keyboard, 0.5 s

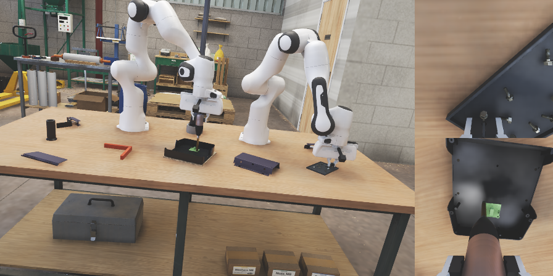R 1 345 1397, 0 100 1, -97 0 24, 37. L 666 505 1393, 0 100 0, -100 0 3, 2. Camera 527, 3 30 95, 99 -10 0

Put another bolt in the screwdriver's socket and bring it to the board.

R> x10 L> r12 z2
